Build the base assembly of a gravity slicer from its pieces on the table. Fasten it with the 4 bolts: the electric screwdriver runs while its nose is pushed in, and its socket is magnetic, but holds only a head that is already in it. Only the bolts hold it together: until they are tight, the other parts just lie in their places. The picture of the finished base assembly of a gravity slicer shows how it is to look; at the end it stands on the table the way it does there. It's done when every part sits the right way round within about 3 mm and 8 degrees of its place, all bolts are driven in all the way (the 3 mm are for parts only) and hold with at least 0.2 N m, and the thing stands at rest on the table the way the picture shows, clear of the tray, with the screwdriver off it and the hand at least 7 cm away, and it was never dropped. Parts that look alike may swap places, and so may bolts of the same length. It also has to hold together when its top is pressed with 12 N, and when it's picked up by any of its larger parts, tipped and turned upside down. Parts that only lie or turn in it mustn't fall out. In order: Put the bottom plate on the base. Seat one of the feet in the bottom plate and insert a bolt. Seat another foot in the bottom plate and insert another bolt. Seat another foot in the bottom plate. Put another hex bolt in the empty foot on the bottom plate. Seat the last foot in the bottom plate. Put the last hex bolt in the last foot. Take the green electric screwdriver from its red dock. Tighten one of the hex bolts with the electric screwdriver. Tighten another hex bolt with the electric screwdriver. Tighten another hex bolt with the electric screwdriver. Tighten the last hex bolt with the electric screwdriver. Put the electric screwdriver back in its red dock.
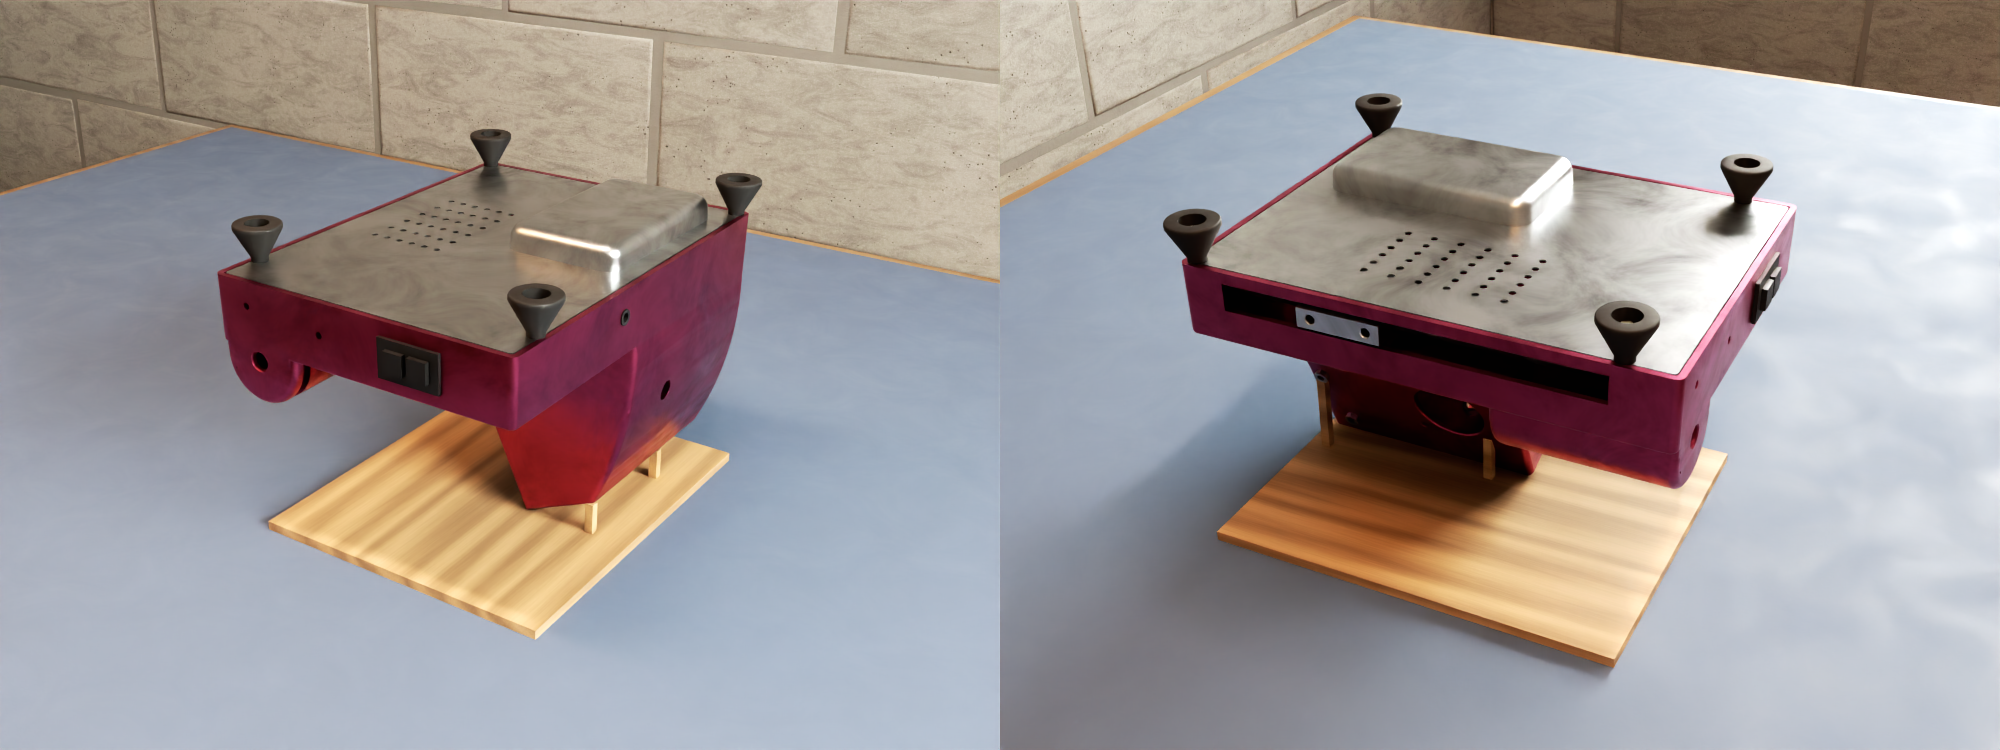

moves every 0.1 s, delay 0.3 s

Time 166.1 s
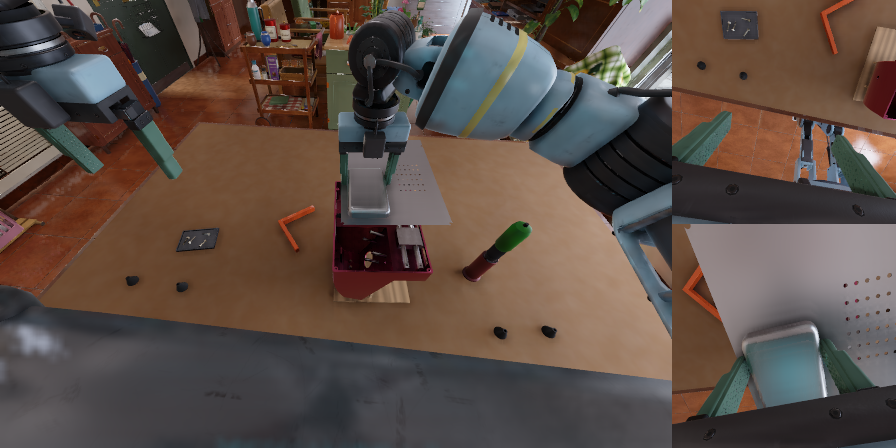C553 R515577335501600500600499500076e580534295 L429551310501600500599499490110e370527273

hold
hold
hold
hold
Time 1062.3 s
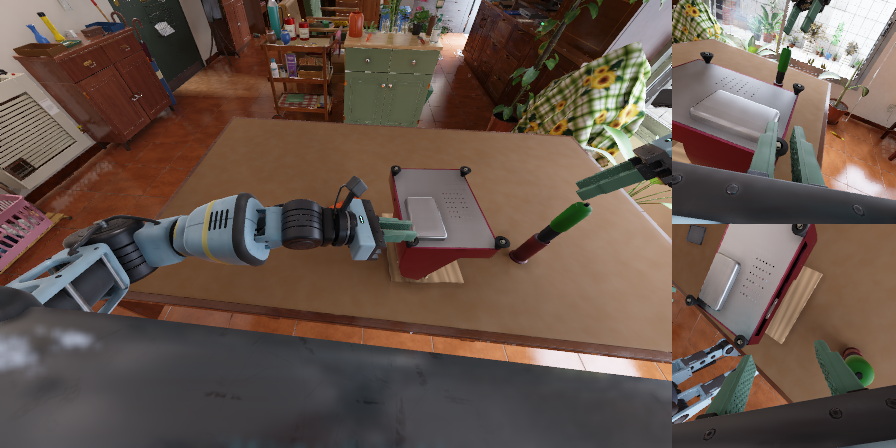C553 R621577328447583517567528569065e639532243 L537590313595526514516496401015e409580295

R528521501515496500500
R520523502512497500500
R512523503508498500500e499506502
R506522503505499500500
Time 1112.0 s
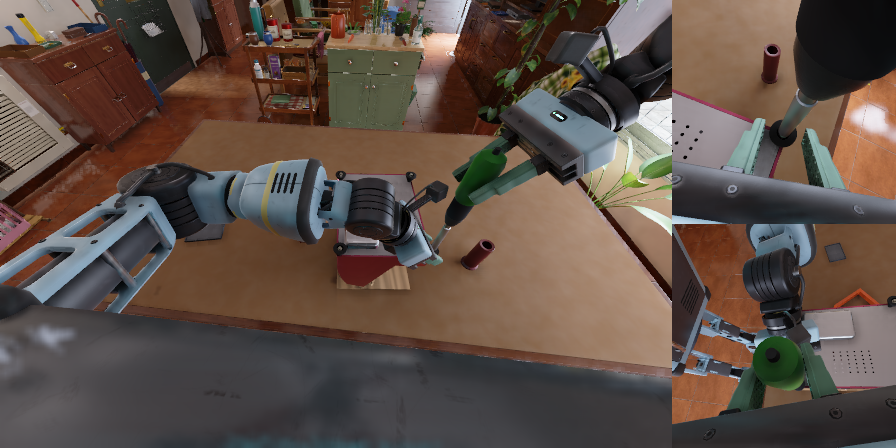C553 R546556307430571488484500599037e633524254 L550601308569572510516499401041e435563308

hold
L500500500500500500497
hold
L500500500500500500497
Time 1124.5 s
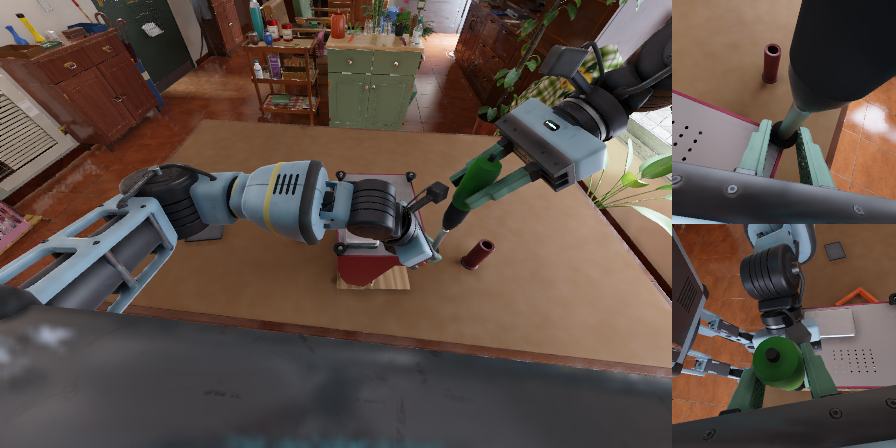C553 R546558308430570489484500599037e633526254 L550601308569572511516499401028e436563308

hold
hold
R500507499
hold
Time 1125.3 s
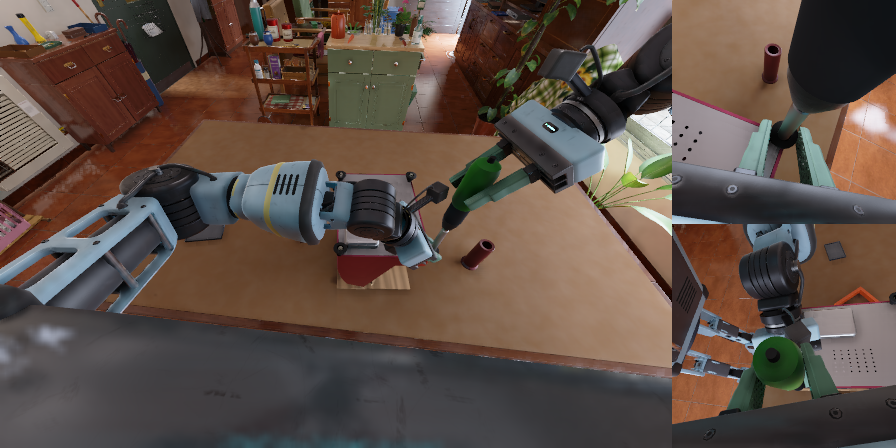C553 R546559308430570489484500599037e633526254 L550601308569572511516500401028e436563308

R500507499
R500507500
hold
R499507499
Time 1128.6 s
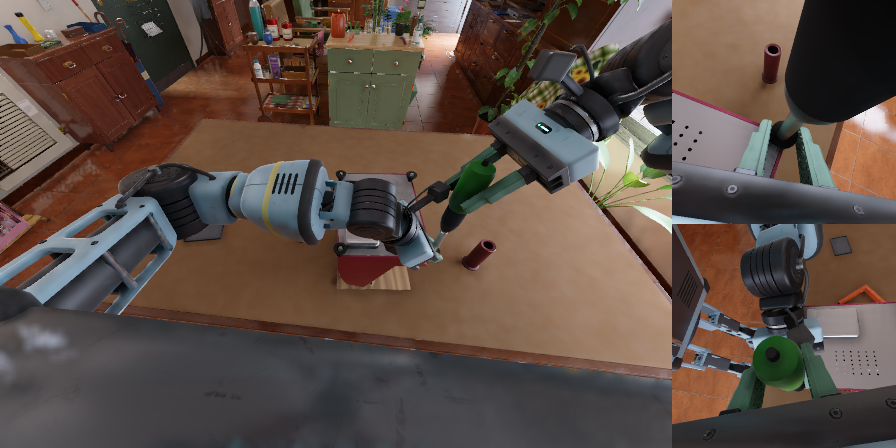C553 R545559307432572487481500598037e631547260 L550600307569572511516500401028e436563307

hold
R500508499
hold
hold
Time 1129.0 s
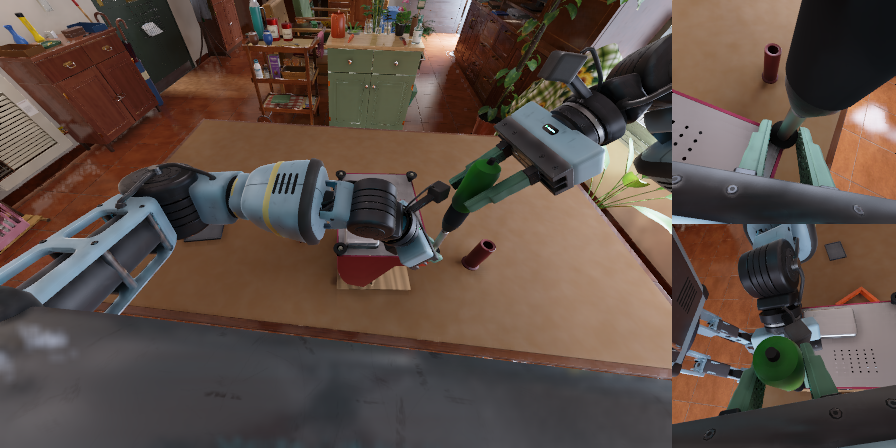C553 R546559307430570488484500599037e630552260 L550600308569572511516500401028e436563307

R500508500
hold
hold
hold
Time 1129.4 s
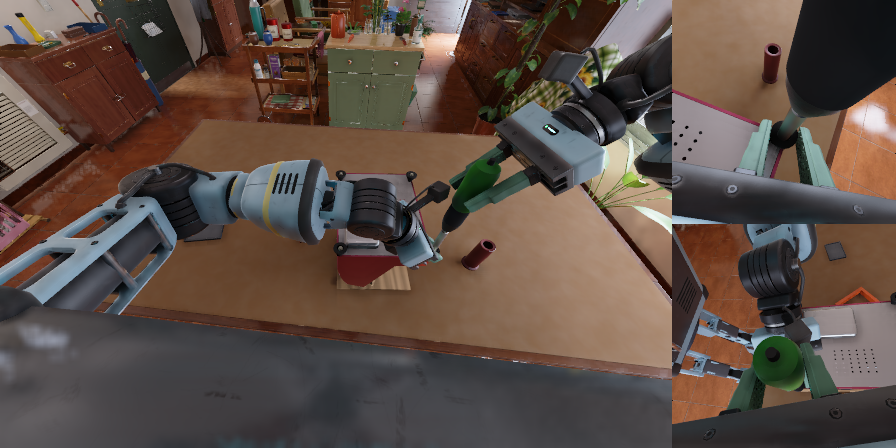C553 R546559307429570489484500599037e631552260 L550600308569572511516500401028e436563307

hold
hold
hold
hold
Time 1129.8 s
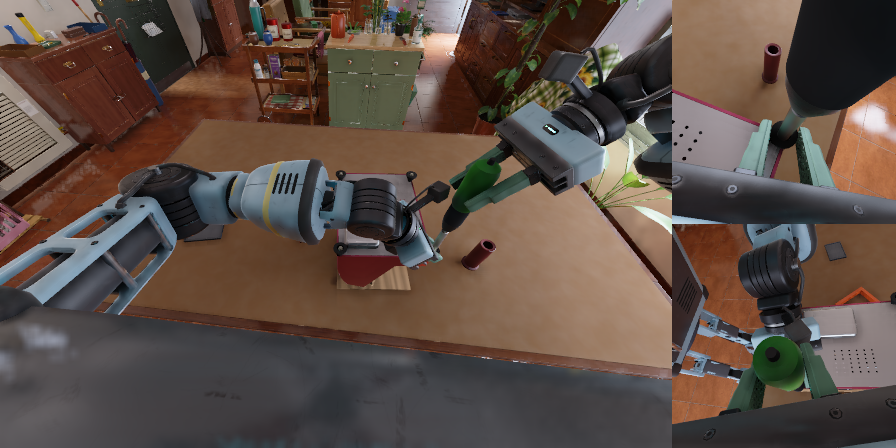C553 R546559307429570489484500599037e631552260 L550600308569572511516500401028e436563307

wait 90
L500499500500501500514
hold
hold
L500501501
hold
R500506500 L498499501
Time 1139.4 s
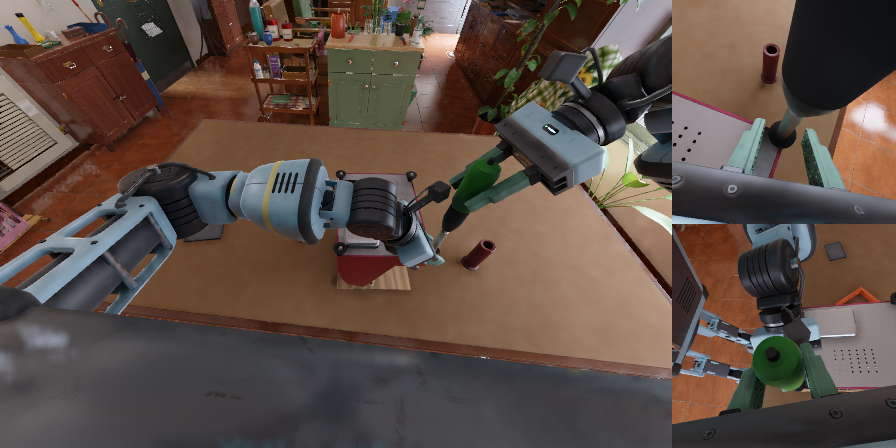C552 R546559307429570489484500599037e631552260 L550600307569572510515500401042e436562308

R500502500 L496496501
R499497500 L493493500
R498491499 L490491499500501500500
R496485499500499499500 L485489499500502500500
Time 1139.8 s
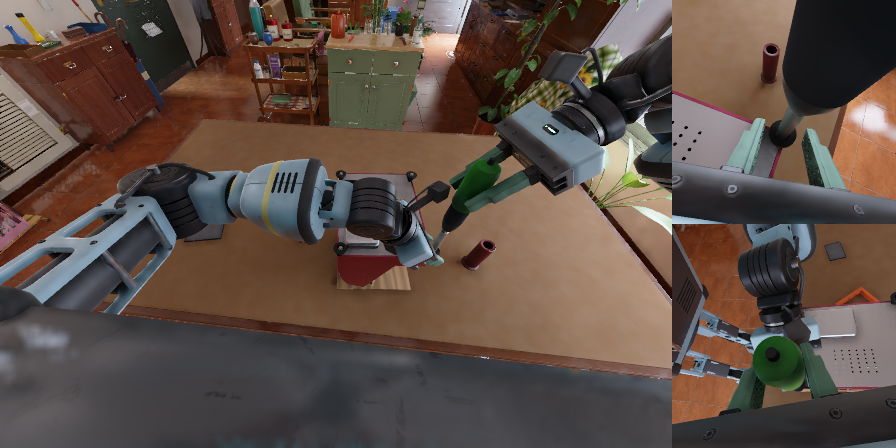C552 R546559307429570489484500599037e631552260 L550600307569572510515500401042e435562308

R492479499500498500500 L481487499500502500500
R485480499500496500500 L476488500500503500500
R479483499500495500500 L472491500500504501500
R473486500500495500500 L468493501500505501500
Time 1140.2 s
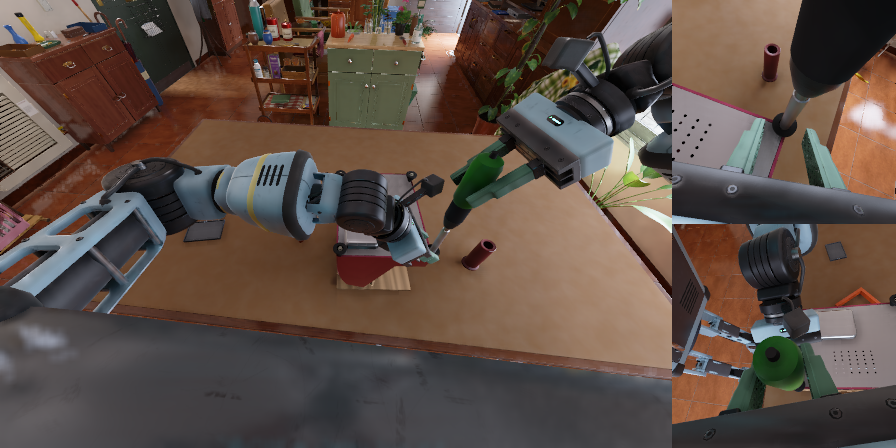C553 R545555307430571488483500599037e629550261 L545596307569572509514500401042e431560308

R467489500500495500500 L465494501500505500500
R462492499500494500500 L462495501500505500500e461492491
R460493499500494501500 L460496501500506500500
R460494499500494501500e473492523 L459498502500506500500
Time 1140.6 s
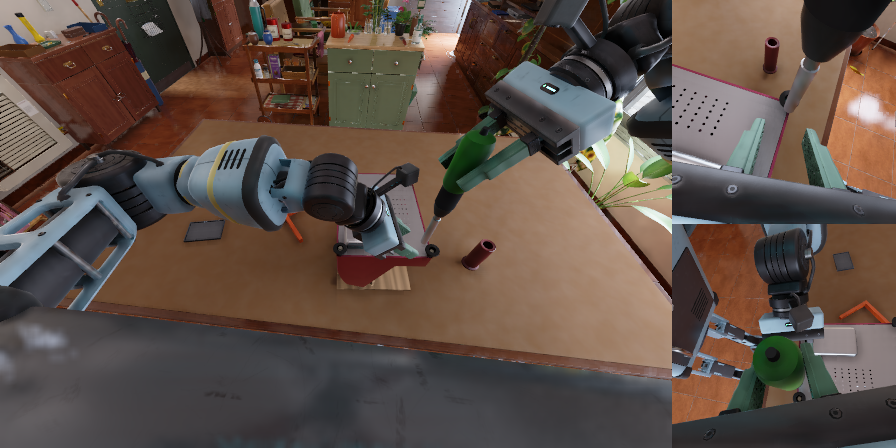C553 R538549306431571484478500597037e623547270 L536592307569572507509500400042e419557307

R462496499501495500500 L460499502499505500500
R465498499501495500500 L464500501499505500500
R468500499500495500500 L468502502500505500500
R472503500500496500500 L473505501500505500500
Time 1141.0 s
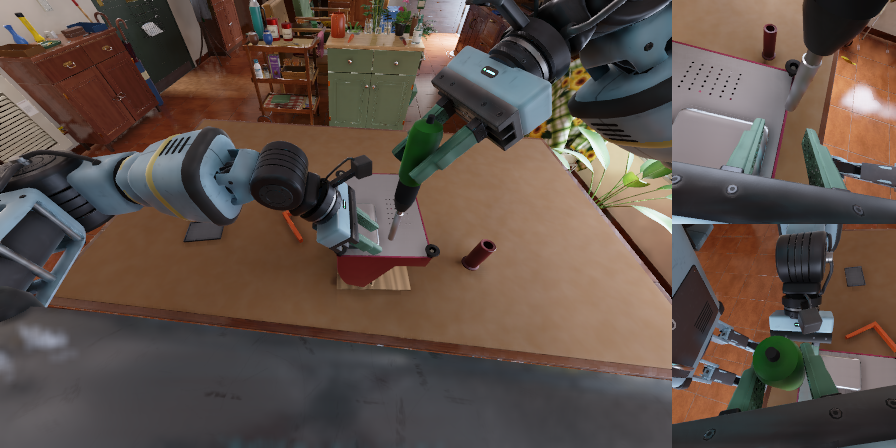C553 R519545306433571477468500595037e612544280 L517589308569572501500501400042e402554301

R476505500500497500500 L478506501500504500500e482498487
R482508500500497500500 L485508500500503501500
R487509500 L491510500500502501500
R492511500500499501500 L497512499
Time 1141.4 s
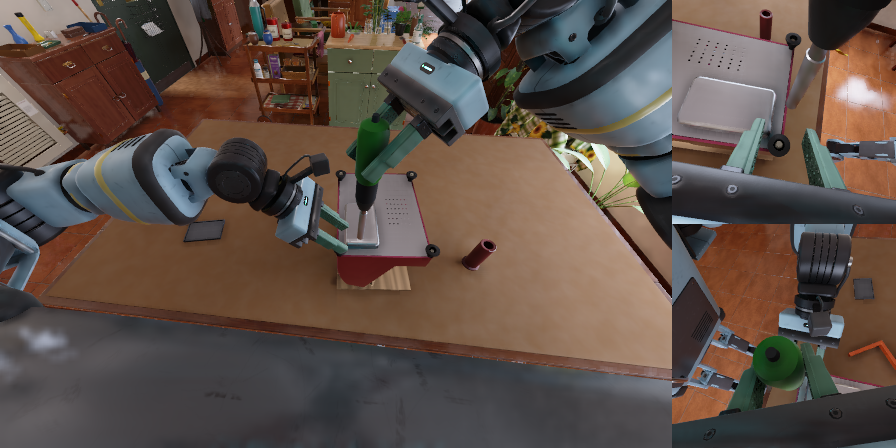C553 R505545306435571473461500592037e601543287 L503590308569572495493500400042e389554294

R496509500 L500509500500501500500
R499507500 L502506500
R500504500 L503503500
L502502500
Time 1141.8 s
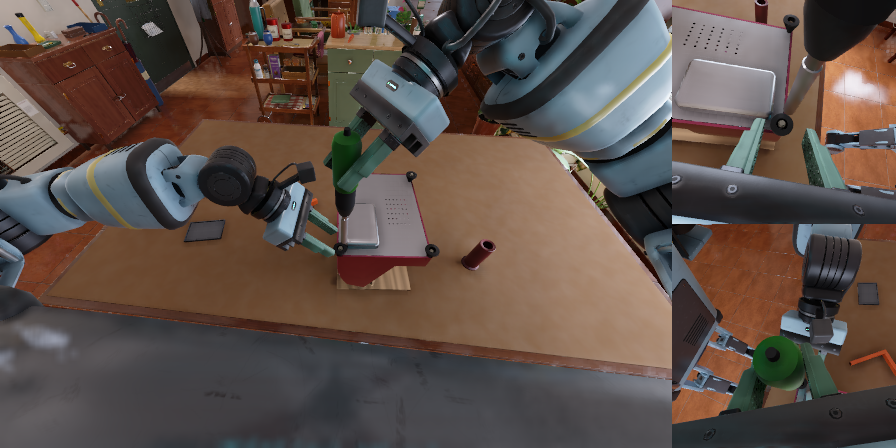C553 R499549306436571471459499591037e596545290 L498594308569572493490500401042e386555292

hold
hold
hold
hold
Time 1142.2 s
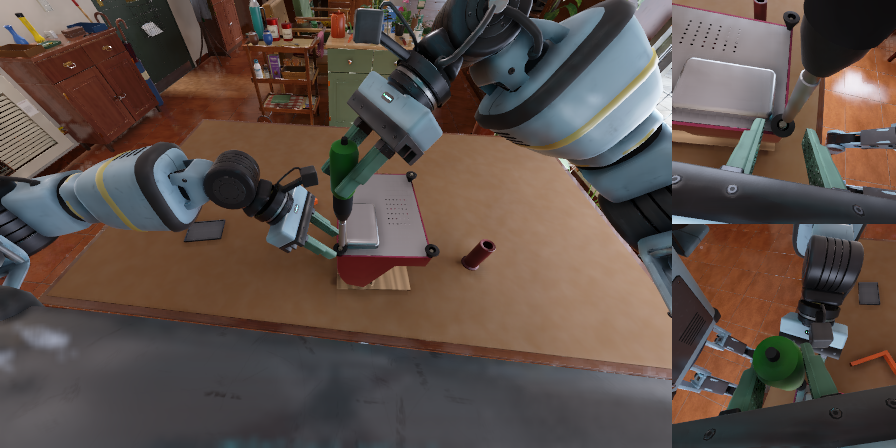C553 R498552306436571471459499591037e596546290 L499596308569572493489500401042e387556292

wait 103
R500500500 L502502499
R500502500 L504504499
R499504500 L505507500
R499505500 L506507500499500499500
R499506501 L506507499
R499505501 L505505499
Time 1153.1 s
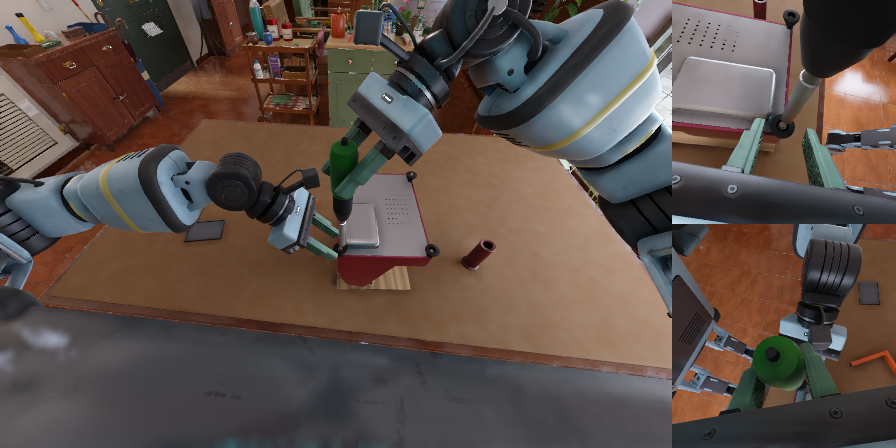C553 R498552306436571471458499591037e596546290 L500597308569572493489500401042e387557293

R499503501 L503503499
hold
R500501500 L500501500
L500501500500500500497
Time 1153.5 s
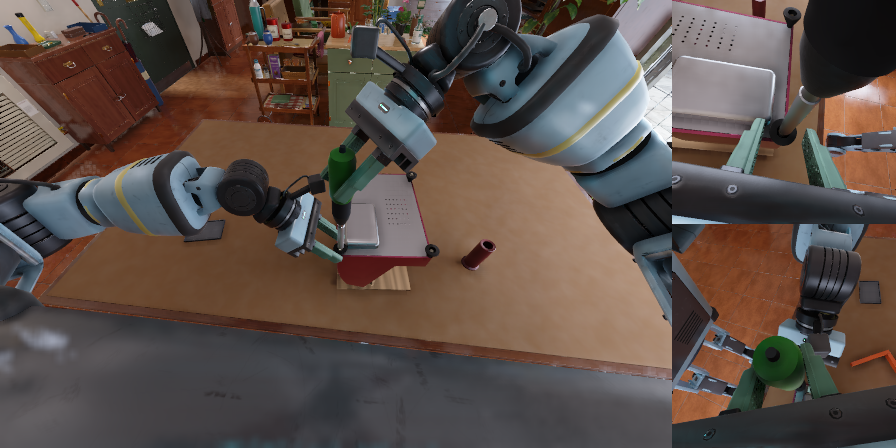C553 R498555306435571471459499591037e596548290 L502600308569572492489499401042e389559293

hold
L500500500500500500497
hold
L500499500500499500497
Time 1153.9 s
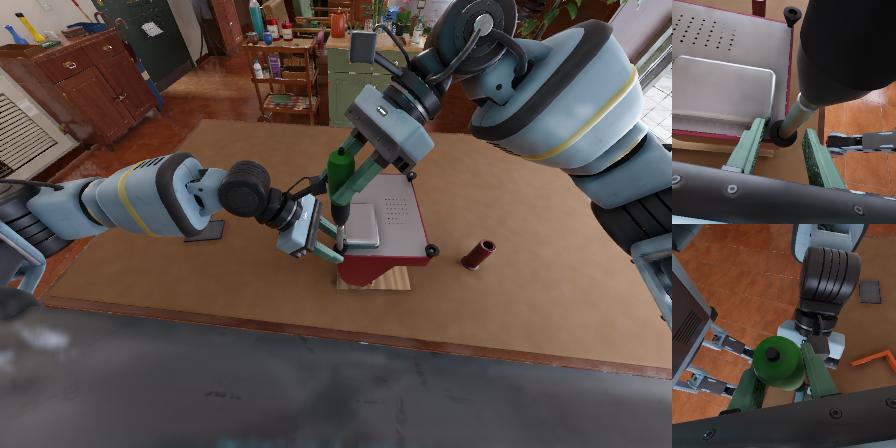C553 R498556306436571471458499591037e596548290 L502600308569572492489499401040e390559294

hold
L500500500500500500497
hold
L500500499500500500497
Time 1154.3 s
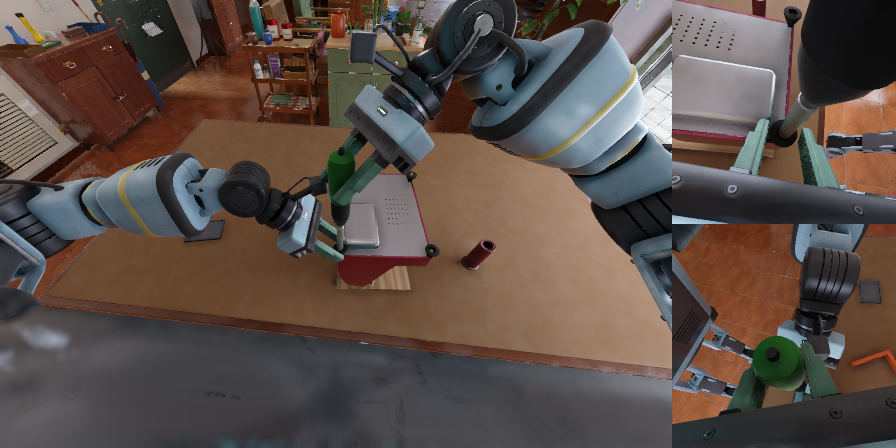C553 R498556306436571471458499591037e596548290 L502600308569572492489499401034e389559293

hold
L500500500500500500497
hold
L500500500500500500497
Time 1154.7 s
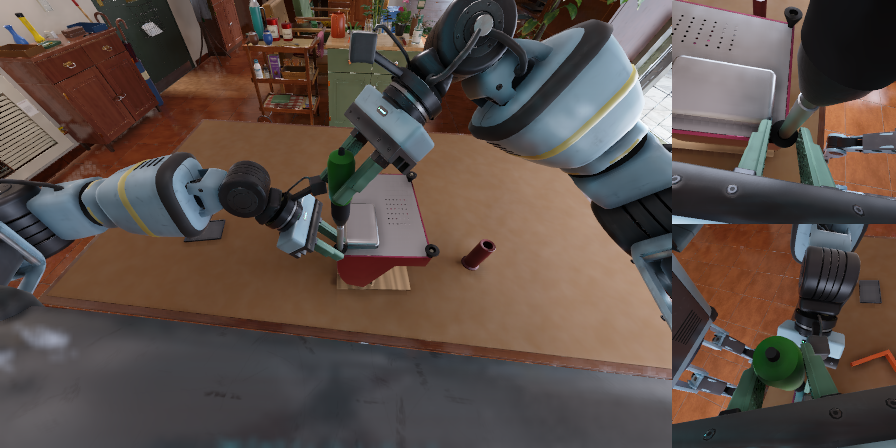C553 R498556306436571471459499591037e596548290 L502600308569572492490500401029e389559293

hold
hold
hold
hold
hold
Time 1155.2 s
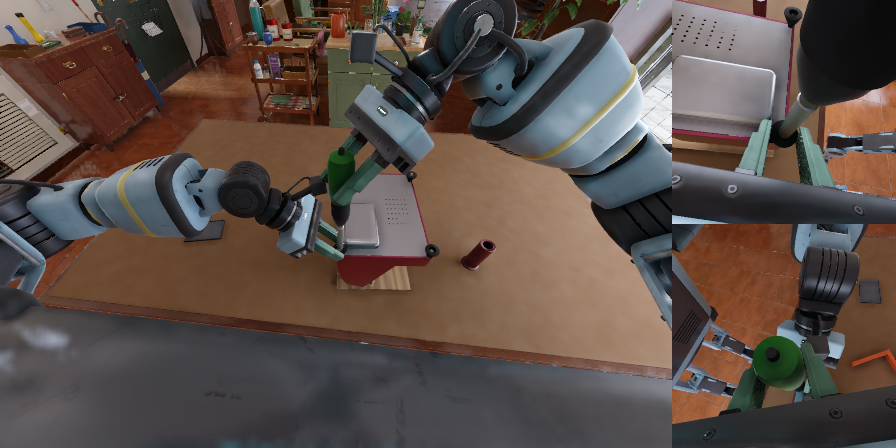C553 R498556306436571471459499591037e596548290 L502600308569572492490500401028e389559293

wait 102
R500500500
R500503500
R500506500
R501508500
R500508500
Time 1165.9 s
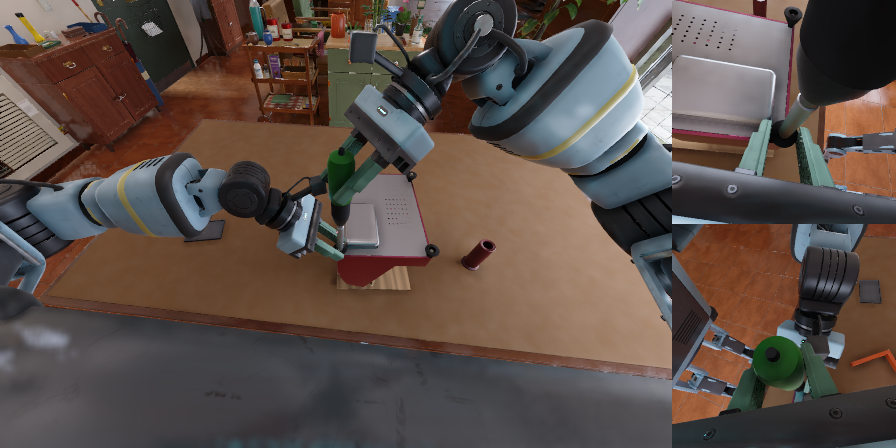C553 R498556306436571471459499591037e596548290 L502600308569572492490500401028e389559293

hold
R500506500500500499500
R500505500
R500506500
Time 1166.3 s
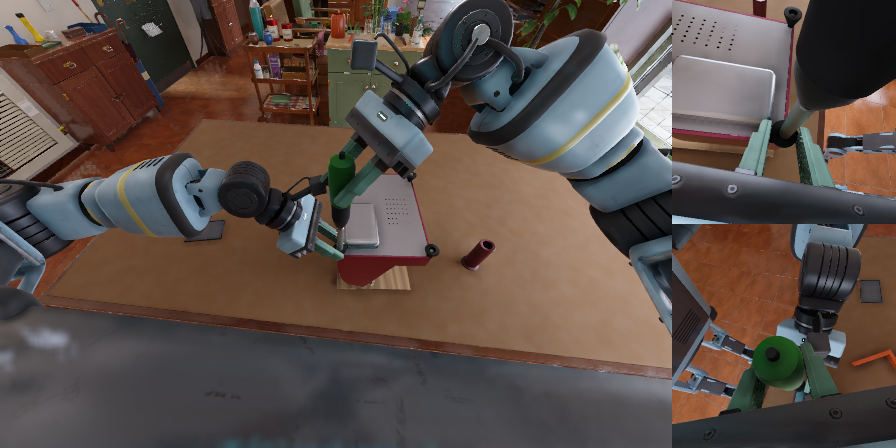C552 R498557306435570471458499591037e596550289 L502600308569572493490500401028e389559294

R500506500
R500507500
R500507500
R500508500
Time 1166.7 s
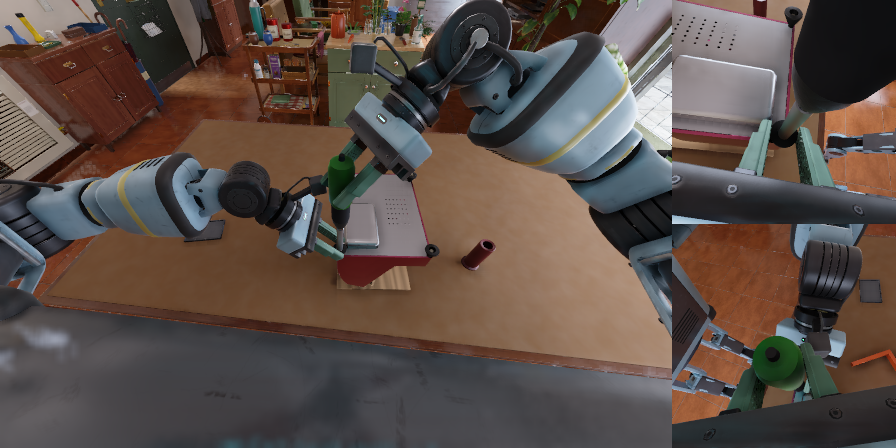C553 R498558306435571471458499591037e596550289 L502600308570572493490500401028e389559294

hold
hold
hold
hold
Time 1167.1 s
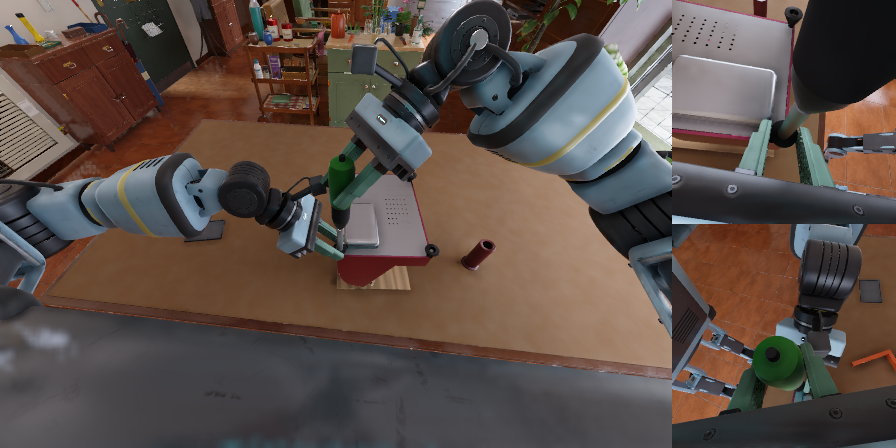C552 R498558306435571471458499591037e596550289 L502600308569572493490500401028e389559294

hold
R500507500
R500508500
hold
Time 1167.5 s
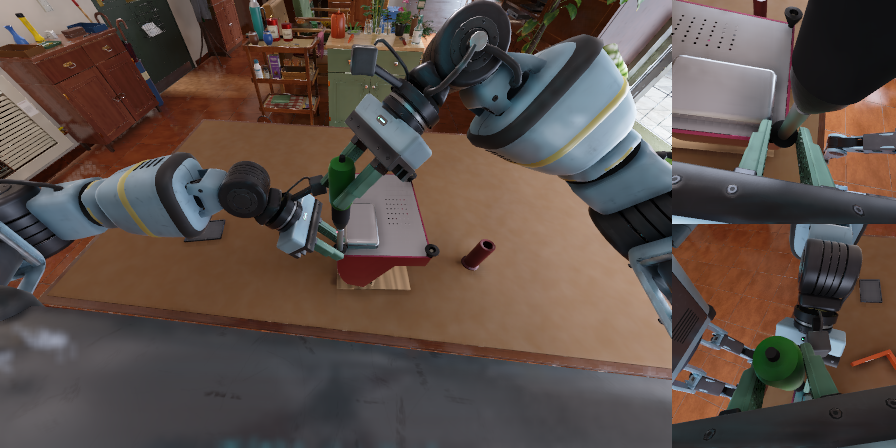C552 R498558306435570471458499591037e596550289 L502600308570572493490500401028e389559294

hold
hold
hold
R499508500
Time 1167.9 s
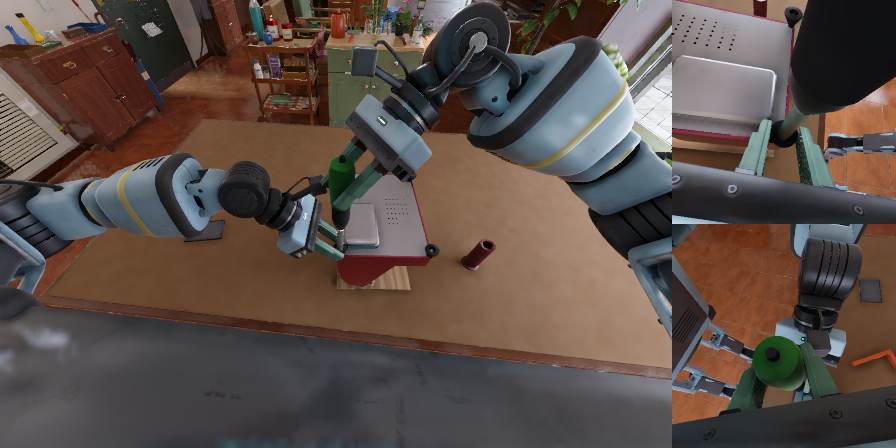C552 R498559306435570471458499591037e596550289 L502600308569572493490500401028e389559294

hold
hold
R500508500
hold
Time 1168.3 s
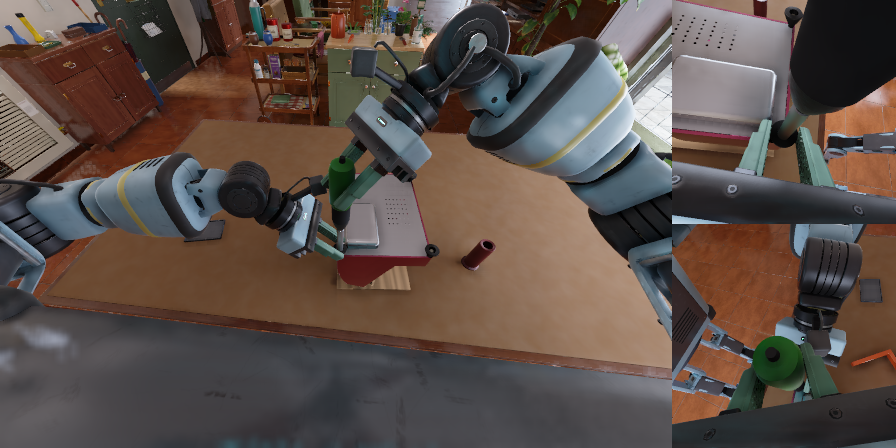C552 R498559306435570471459499591037e596550289 L502600308569572493490500401028e389559294

hold
hold
hold
R500508500
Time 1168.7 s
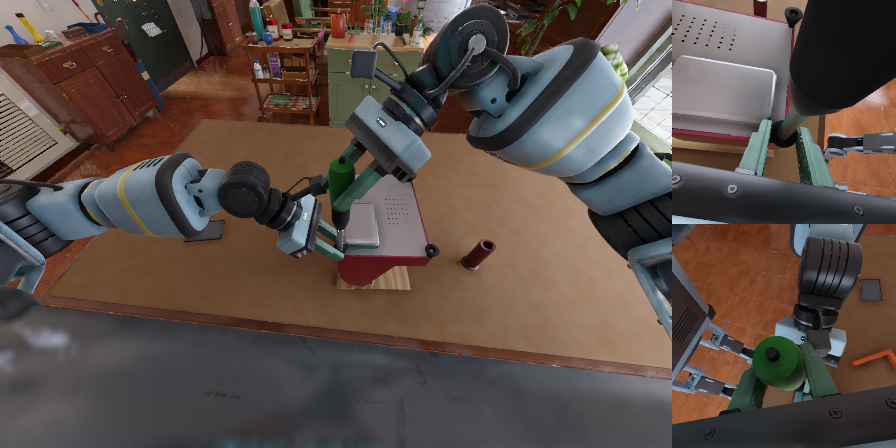C552 R498559306435570471458499591037e596551289 L502600308569572493490500401028e389559294

hold
hold
hold
R499508500
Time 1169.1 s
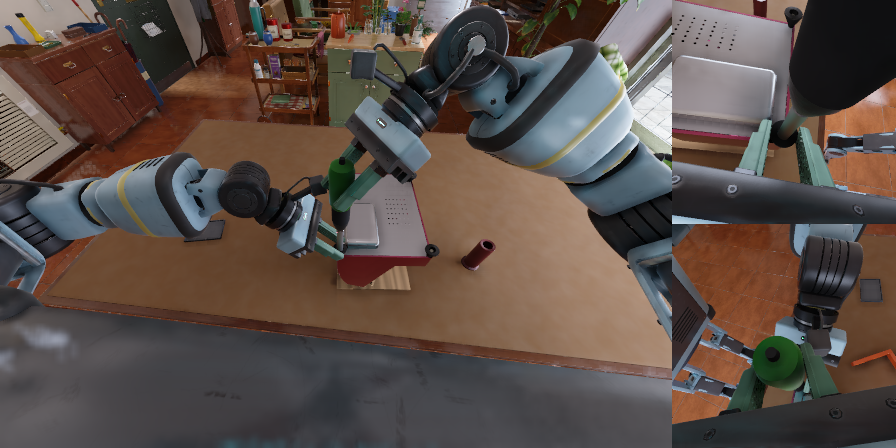C552 R498559306435570471458499591037e596551289 L502600308569572493490500401028e389559294

hold
hold
hold
hold
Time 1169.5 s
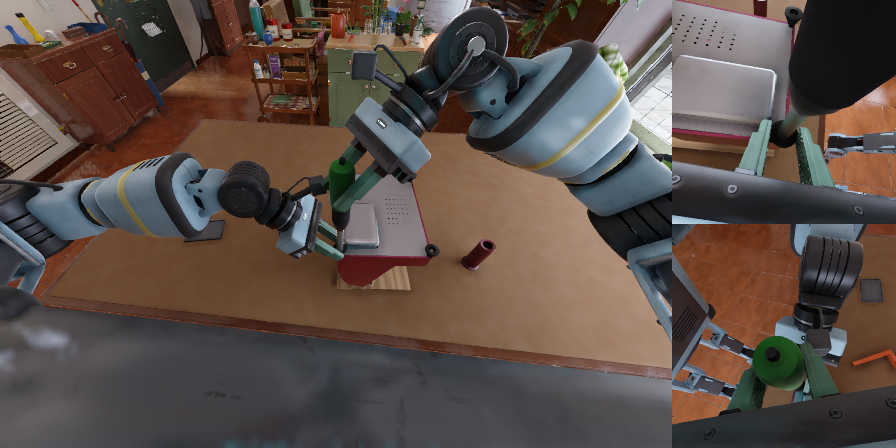C553 R498559306435570471458499591037e596551289 L502600308569572493490500401028e389559294

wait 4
Re484534501
hold
R500508500
hold
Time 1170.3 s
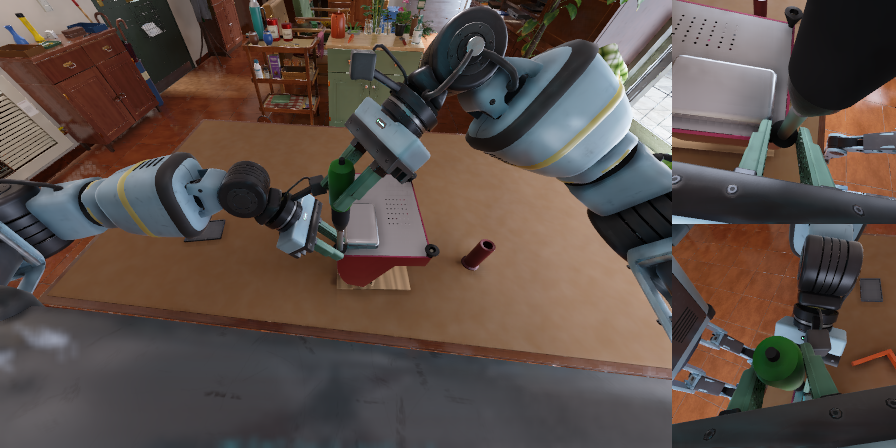C552 R498559306435571471458499591037e596551289 L502600308569572493490500401028e389559294

hold
hold
hold
hold
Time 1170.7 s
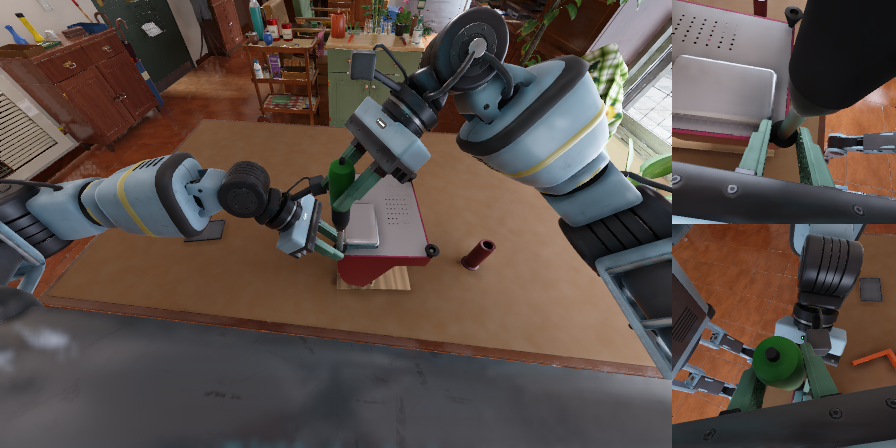C552 R498559306435571472458499591037e592558290 L502600308569572493490500401028e389559294

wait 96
L501500500500501500514
hold
hold
hold
hold
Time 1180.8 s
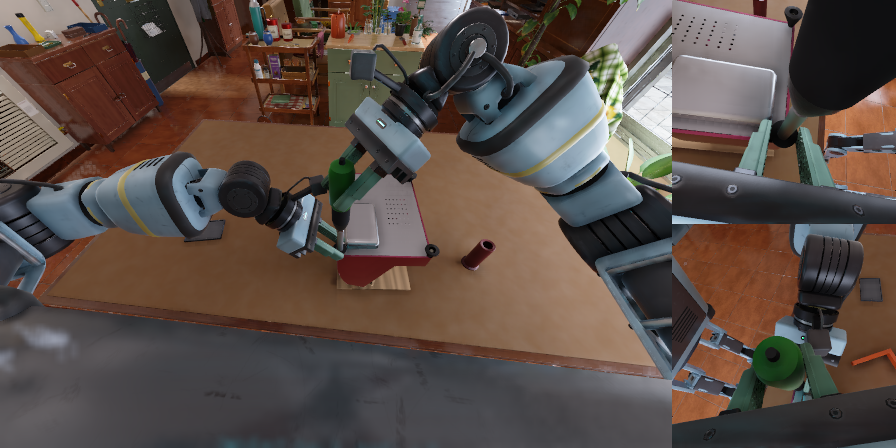C552 R498559306435571472459499591037e592558290 L502600308569572493490500401028e389559294

L500500500500500500500
hold
hold
R499506500
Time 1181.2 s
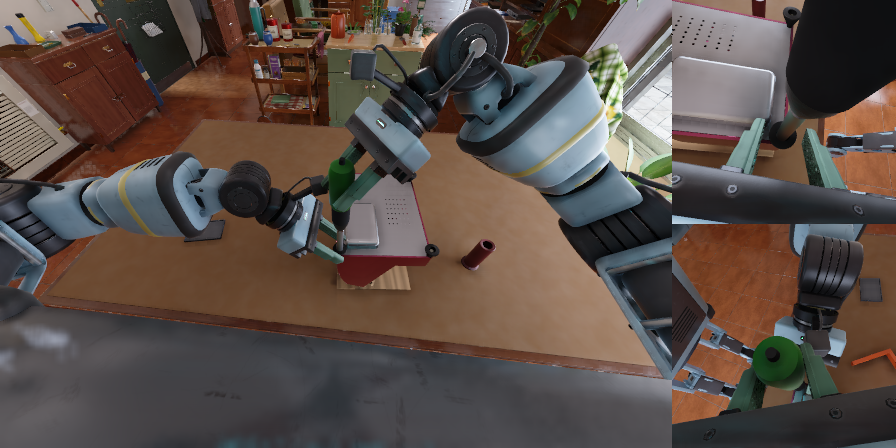C552 R498559306435571472459498591037e592558290 L502600308569572492489500401042e390559294

R499504500
R499500500
R500493500
R500487502500502500500
R500481506500504500500
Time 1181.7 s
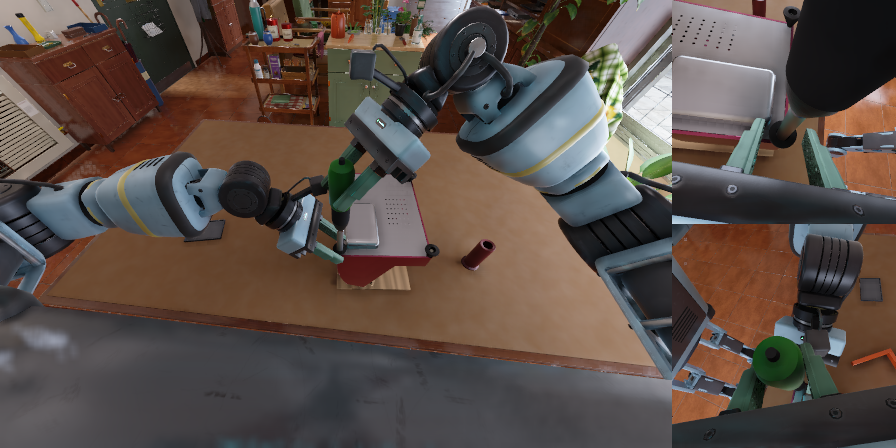C553 R498559306435571471459499591037e592558290 L502600308569572492489500401042e390559294

R500478511500507500500 L500499500
R499481517500509500500 L498498500
R499484525500512500500 L495495500
R500487531499513500500 L493490501500498500500
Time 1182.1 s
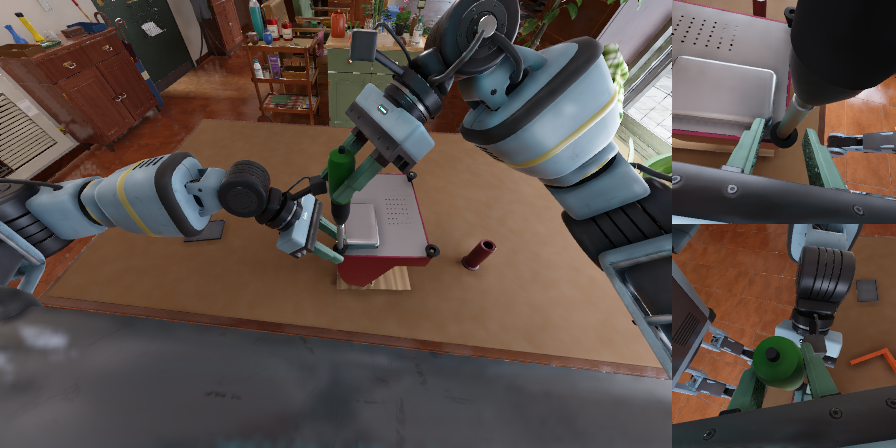C553 R498555307435571472460499592037e592555290 L502600308569572492489500401042e389559293

R501489536499514500500 L492485504500496501500
R500491539500515501500 L492480508500494502500
R500492542500515501500 L493477512499491502500
R501494544500515500500 L494477518499486502500
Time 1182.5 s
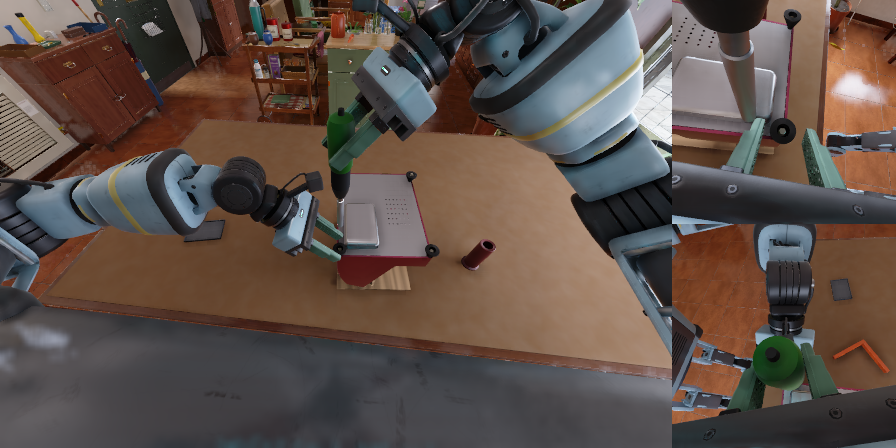C553 R497548316432571482474499597037e590549292 L501598308569572493490500401042e388558293

R501495545500515500500 L495478527500482503500e501482504
R501497544500515500500 L497482535500479503500
R502499543500514500500 L499487541500476502500
R502500541501514500500 L501492545500474501500
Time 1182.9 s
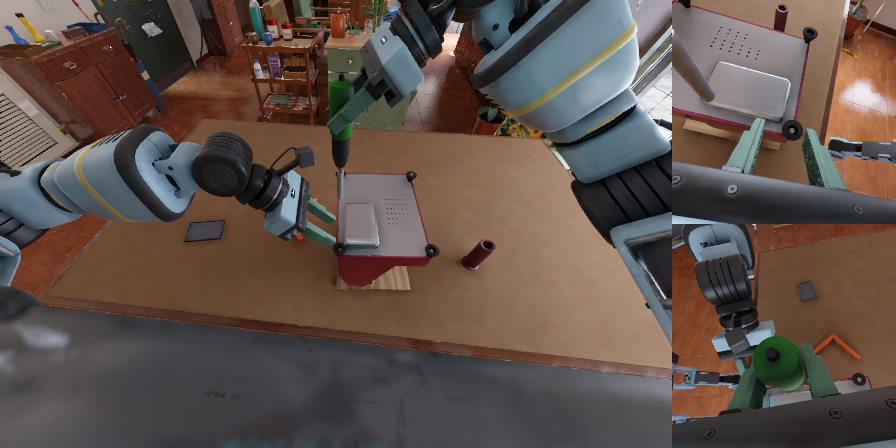C553 R498544335429571498498500600037e587544293 L497588314567574502505499400042e386552292

R501503537501513500500 L501498547500474501500e516495511
R501506532500511501500 L501504548501475500500
R501508527500509501500 L501508545502477499500
R501510521500508500500 L501512541502479498500
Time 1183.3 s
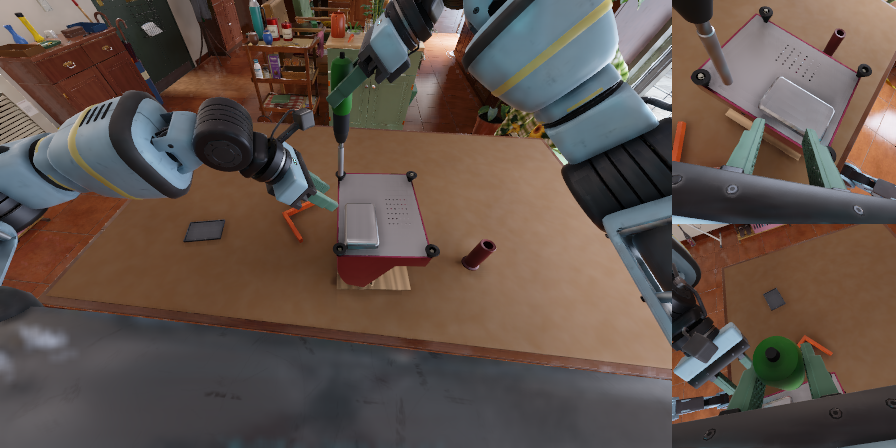C553 R498543354431571513519501598037e581540295 L497582330560576524538499408042e390547296

R500511513500505500500 L501514535502482498500
R500511507500503500500 L502516528502485498500e515508506
R500509503 L504517522502489498500
R501506501 L504516518502492499500
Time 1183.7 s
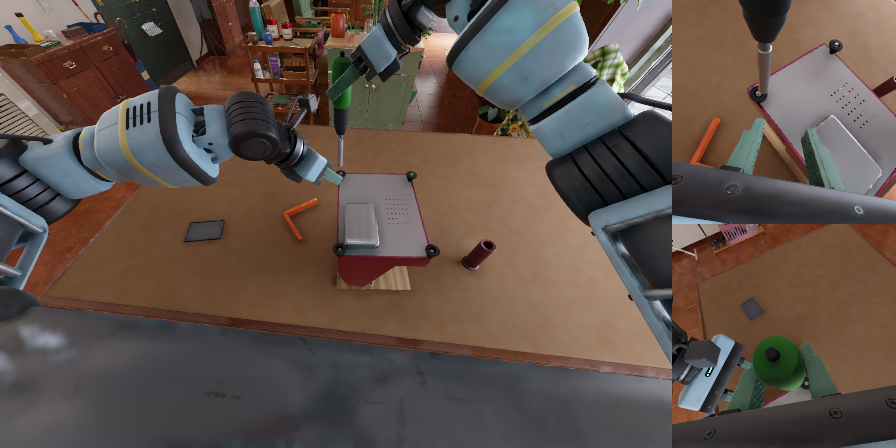C553 R498547366433570523533501594037e576539296 L497584350549575545567500426042e397548300

R501504500 L504516514501495499500
L504513510
L503510507500499500500
L503507504
